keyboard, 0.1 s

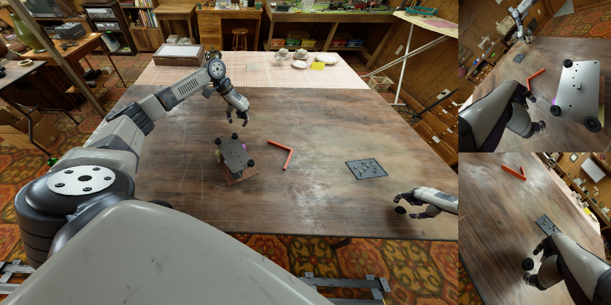R 657 595 200, 0 100 0, -39 0 92, 28, tips 15 17 125, 15 76 125, 6 43 74, -10 40 66, -21 39 60. L 36 463 523, -1 100 0, -94 -1 35, 28, tips 15 -17 124, 15 -76 125, 6 -44 74, -10 -40 66, -21 -39 60. Base. Head 32 52. Camera 625, 0 79 61, 100 0 0

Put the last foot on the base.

R> f4
